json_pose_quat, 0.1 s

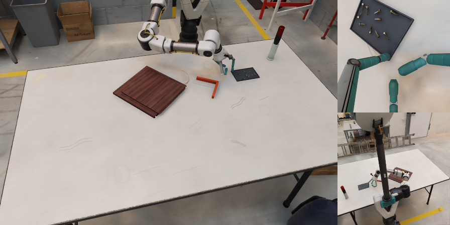R 557 82 768, 2 52 -85, -1 -85 -52, 19, tips 0 -16 204, 13 8 146, -14 8 146. Base. Camera 1638 -593 1783, -63 17 -76, 25 97 1
{"arm": {"position": [0.557, 0.082, 0.768], "rotation": [0.271, -0.962, 0.009, -0.008], "gripper": 0.019, "thumb": [0.000, -0.016, 0.204], "index": [0.013, 0.008, 0.146], "middle": [-0.014, 0.008, 0.146]}, "base": [0.000, 0.000, 0.000]}

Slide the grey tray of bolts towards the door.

{"arm": {"position": [0.528, 0.033, 0.757], "rotation": [0.259, -0.966, 0.007, 0.000], "gripper": 0.017, "thumb": [0.000, 0.012, 0.195], "index": [0.014, 0.008, 0.146]}}
